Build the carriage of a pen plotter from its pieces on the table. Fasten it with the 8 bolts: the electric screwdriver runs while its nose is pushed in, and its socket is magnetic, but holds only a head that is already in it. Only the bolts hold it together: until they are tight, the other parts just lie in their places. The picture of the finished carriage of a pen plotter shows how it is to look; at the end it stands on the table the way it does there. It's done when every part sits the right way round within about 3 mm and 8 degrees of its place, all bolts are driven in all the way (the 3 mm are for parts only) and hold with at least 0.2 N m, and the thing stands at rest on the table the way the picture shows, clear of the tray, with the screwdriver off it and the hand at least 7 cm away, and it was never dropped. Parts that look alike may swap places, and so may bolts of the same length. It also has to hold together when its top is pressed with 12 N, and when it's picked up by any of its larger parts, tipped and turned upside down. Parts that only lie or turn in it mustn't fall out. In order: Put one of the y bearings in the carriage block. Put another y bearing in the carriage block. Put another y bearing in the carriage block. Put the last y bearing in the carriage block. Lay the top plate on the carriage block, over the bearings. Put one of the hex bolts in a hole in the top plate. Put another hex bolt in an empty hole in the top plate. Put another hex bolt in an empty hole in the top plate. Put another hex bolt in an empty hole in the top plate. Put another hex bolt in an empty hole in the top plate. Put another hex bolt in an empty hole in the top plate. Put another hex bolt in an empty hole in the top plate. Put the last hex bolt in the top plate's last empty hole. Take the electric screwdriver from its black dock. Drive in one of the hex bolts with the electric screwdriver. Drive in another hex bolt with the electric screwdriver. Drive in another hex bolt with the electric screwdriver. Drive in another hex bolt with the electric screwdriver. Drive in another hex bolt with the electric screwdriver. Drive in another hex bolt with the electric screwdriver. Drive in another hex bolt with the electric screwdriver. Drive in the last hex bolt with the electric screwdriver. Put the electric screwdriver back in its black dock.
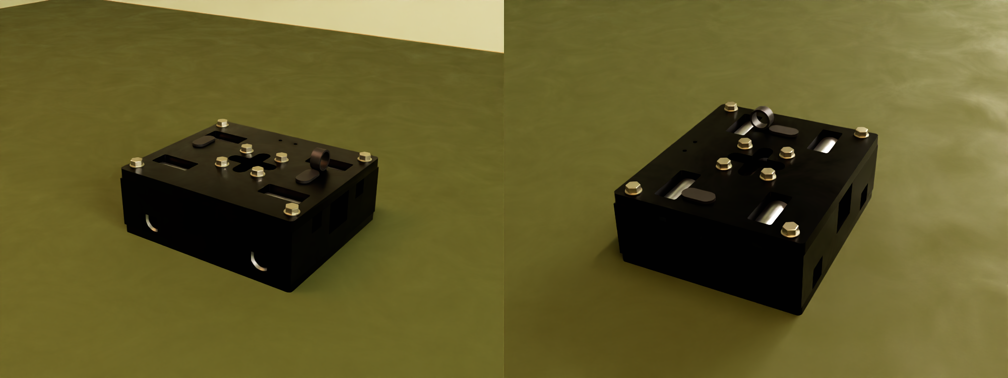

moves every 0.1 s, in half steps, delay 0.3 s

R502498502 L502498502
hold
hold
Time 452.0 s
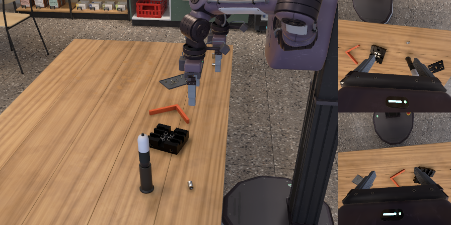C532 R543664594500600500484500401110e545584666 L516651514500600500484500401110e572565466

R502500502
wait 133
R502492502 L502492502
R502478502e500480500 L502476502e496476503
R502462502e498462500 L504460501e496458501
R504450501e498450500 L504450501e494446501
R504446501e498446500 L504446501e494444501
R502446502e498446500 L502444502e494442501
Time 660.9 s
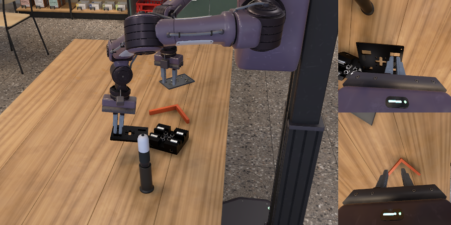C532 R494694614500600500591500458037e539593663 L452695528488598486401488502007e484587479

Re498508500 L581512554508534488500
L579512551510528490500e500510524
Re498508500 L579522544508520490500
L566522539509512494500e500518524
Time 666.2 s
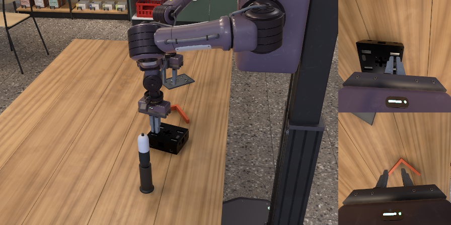C532 R494694614500600500591500458037e540594663 L482711551500600500410500543007e484597491

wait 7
L502504498500500500514
L502504498500500500511
hold
hold
hold
hold
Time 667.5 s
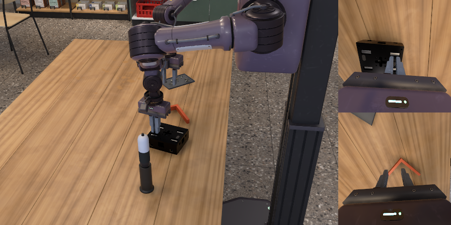C532 R494694613500600500591500458037e540594663 L482712551500600500410500543007e484598491

hold
hold
L502498498
hold
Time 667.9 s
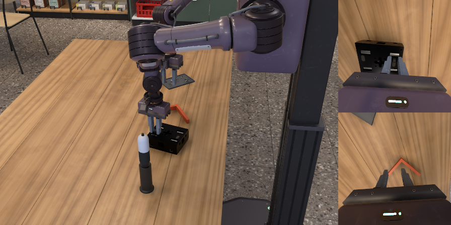C532 R494694614500600500591500458037e540594663 L482712551500600500410500543018e484598491

hold
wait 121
R502494500500498500500 L502496498
R503484508500496500500 L502492498
R506474523500492500496e518482511 L502482498500500500505
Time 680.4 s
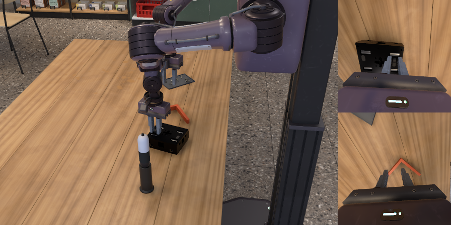C532 R494694614500600500591500458037e540594663 L482712551500600500410500543018e484598491

R510466545500484502500 L501466496
R515468568500480500489 L496450489
R518478586500478500500 L488438478
R518492594500478500482 L480428467498500500500
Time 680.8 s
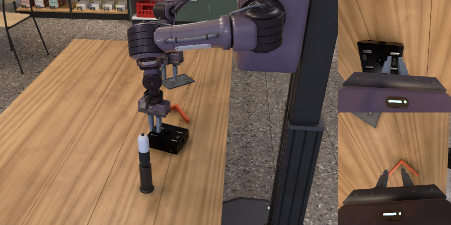C532 R495690617500600500593500462037e542592665 L482709550500600500410500543018e484597491

R520508596500478500500 L472422460494500501500
R521522594500476500497 L467420455494500501500e504442469
R519534592502476500500 L463420452494500501500
R515540581502480502500 L464422448494500501503
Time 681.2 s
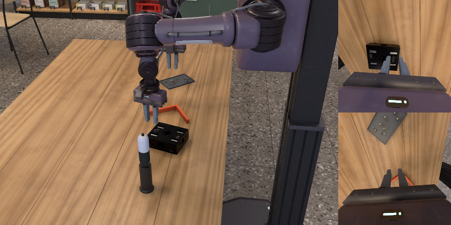C532 R498687637500600499598500478019e557590670 L479695545500600499410500543023e484588484

R514546563500482502500 L464426439
R508542545500486500500 L467434431496500501500
R504532524502490500500 L475446421
R501518508 L484460415500500498494e529476436
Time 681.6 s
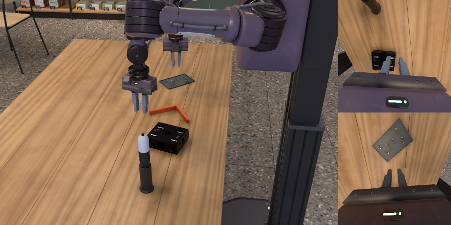C532 R502695656500600500600500495016e566591672 L470678535498600495410501543023e485576475

R502506502500498502500e494500499 L491472410504500497500
L499482407506500499500
L500490402506500501504
L499496409506500499500
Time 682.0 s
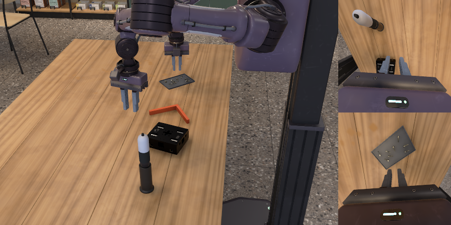C532 R503702661500600500600500501016e566593672 L465667517499600494410502543026e491569461

L498494425506500499500
L500492445
L500494465
R502498500 L499494482500500500500
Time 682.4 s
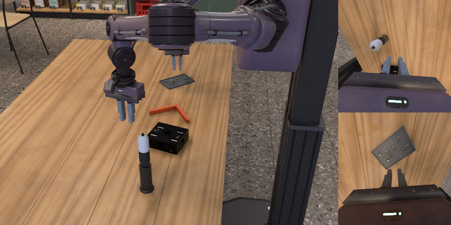C532 R503701661499600500600501501016e566592672 L464665497500600499410500543020e501569442

L501496494
hold
hold
hold
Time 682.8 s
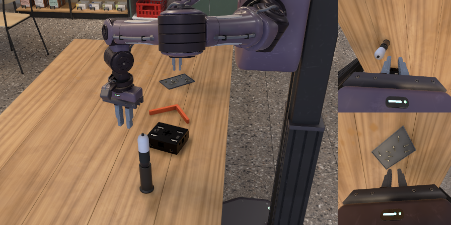C532 R503701661499600500600501501016e566592672 L464664491500600500410500543020e506570435

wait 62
R501498506498498498500
R503496516491494498500
R502506532483484497500
R501522549477476494500
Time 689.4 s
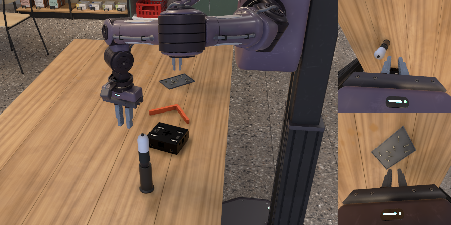C532 R503701661499600500600501501016e566592672 L464664491500600500410500543020e506570435

R502538555475472495500
R503548550475472498500
R504542534484480501500
R503524516492488501500
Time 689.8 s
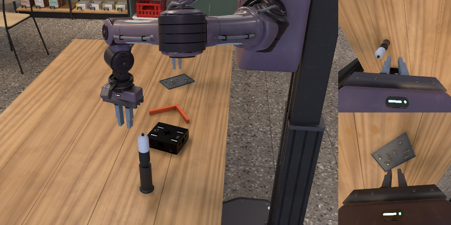C532 R503704669503599488599498513016e563593671 L464664491500600500410500543020e506570435

R503508506496494501500
hold
R502498498
hold
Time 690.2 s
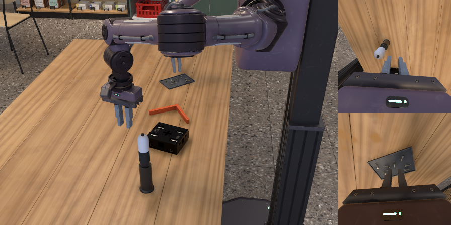C532 R503712676507597475596500528016e553598668 L464664491500600500410500543020e506570435

hold
hold
hold
hold
hold
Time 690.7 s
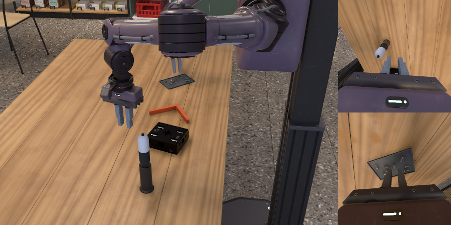C532 R503713677507596475596500529016e552598668 L464664491500600500410500543020e506570435

hold
hold
hold
R502498498
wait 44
R502502498500500500503
R502510498500502500500
R502522498500504500500
R502532498500506500495
R502534498
R502528498
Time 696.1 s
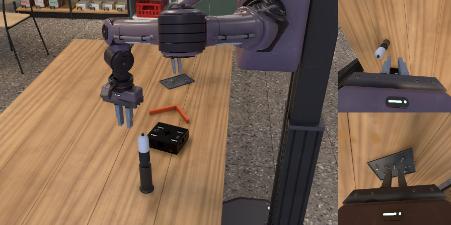C532 R503714677507596475596500529018e552599668 L464664491500600500410500543020e506570435

R502516498
R500506498
hold
R502500498
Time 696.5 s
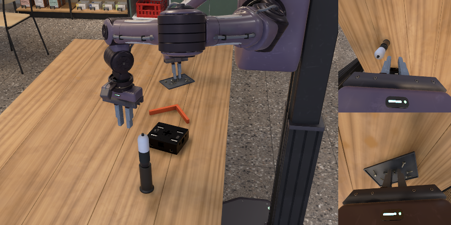C532 R503721677507596474597500526013e549603666 L464664491500600500410500543020e506570435

hold
R502500498500500500487
hold
hold
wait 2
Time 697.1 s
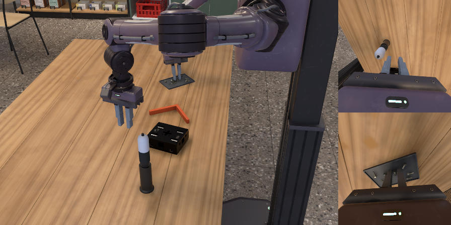C532 R503722677507596474597500526013e548604665 L464664491500600500410500543020e506570435

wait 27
R502496498
R502490498500500502500
R501476492499494506500
R501462484496486511500
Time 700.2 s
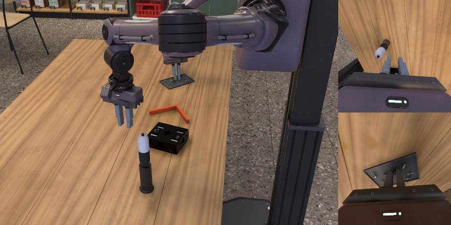C532 R503722677507596474597500526008e548604665 L464664491500600500410500543020e506570435

R500454465489478516500
R496452448484470523500
R493454432483466530500
R496460421483464532500
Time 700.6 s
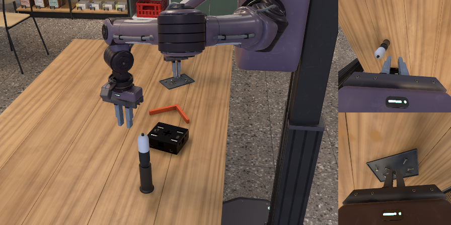C532 R503717674503596472594507533008e553601668 L464664491500600500410500543020e506570435

R496466415484466534500
R496472411486468533500
R495476409488470533500
R493476408490470534500
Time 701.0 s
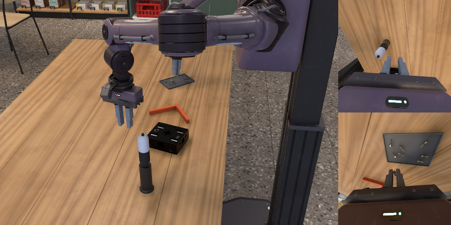C532 R501707659491591460578531554008e564595672 L464664491500600500410500543020e506570435

R493478408492472534500
R493482408494472534500
R493484408498474535500e502496500
R497486407500476535500
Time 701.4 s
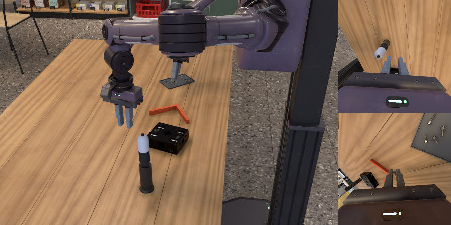C532 R500702639479584450553553566008e573594673 L464664491500600500410500543020e506570435

R497488407504476534500
R497490407506476533500
R497488407508476533500
R499490409510476533500
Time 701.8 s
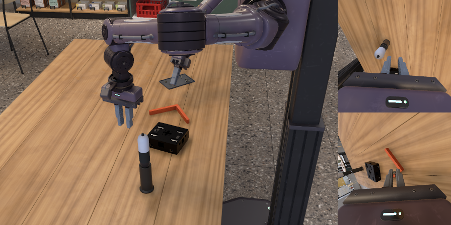C532 R498699618469577444523564574008e575593673 L464664491500600500410500543020e506569436

R500492411514476532500e465516496
R500494411516478534500
R500496411518478533500
R504500410520476531500
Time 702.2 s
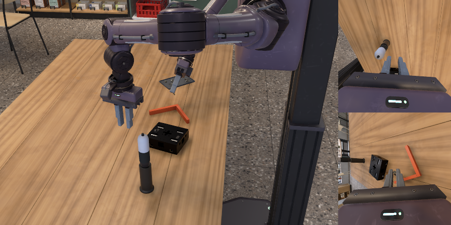C532 R498697598461572443493560580008e572596672 L464664491500600500410500543020e506569436

R502502412524476528500e431532478
R498506415526476528500
R495510418526474528500
R496514421527472525500
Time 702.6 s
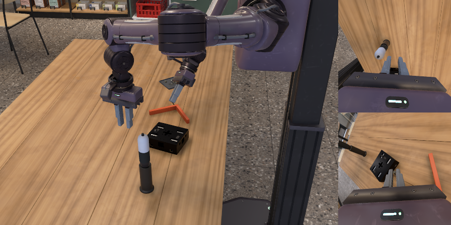C532 R497697578454570446465542584008e562602670 L464664491500600500410500543020e506570436

R495516432526472522500
R492520445526476518500e434526453
R493518461519482513500
R496514478512488508500
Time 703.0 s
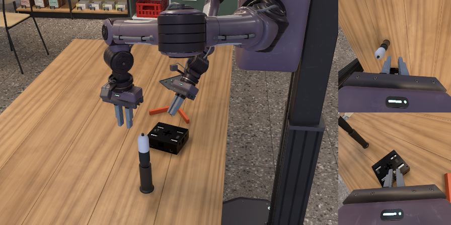C532 R496700560451571450442516580008e546611662 L464664491500600500410500543020e506570436

R499508492505492505500
R502502498
R502500500500500500500
hold
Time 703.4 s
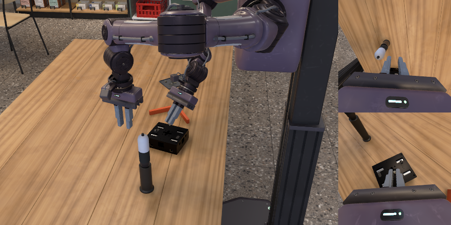C532 R494704553450573453432501573008e535615654 L464664491500600500410500543020e506570435

R502498502
hold
hold
hold
hold
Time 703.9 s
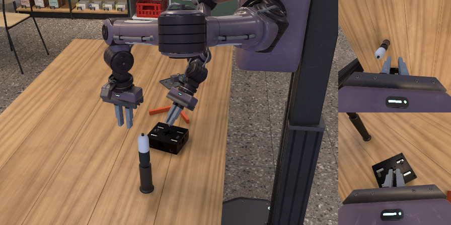C532 R494704553450573453431500573008e535615654 L464664491500600500410500543020e506570435

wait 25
R497500496
R488502488
R482506481
R478512478
R480514479
